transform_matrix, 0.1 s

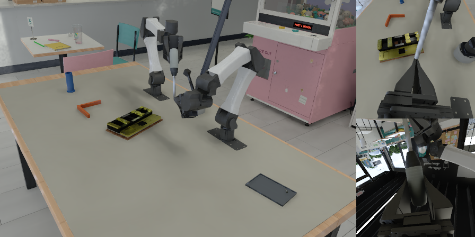R 188 58 311, 50 86 -3, -86 50 0, 37. L 230 140 173, 12 -86 -50, -97 0 -23, 2. Camera 965 1171 723, -52 -72 -45, -82 58 3
right matrix: -0.012 -0.865 0.502 0.188 -0.026 0.502 0.864 0.058 -1.000 -0.003 -0.028 0.311; gripper: 0.037
left matrix: -0.198 -0.973 0.122 0.230 -0.516 -0.003 -0.857 0.140 0.834 -0.233 -0.501 0.173; gripper: 0.002

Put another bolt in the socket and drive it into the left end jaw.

right gripper: 0.027
left matrix: -0.204 -0.971 0.125 0.230 -0.519 -0.001 -0.855 0.140 0.830 -0.239 -0.503 0.173; gripper: 0.000
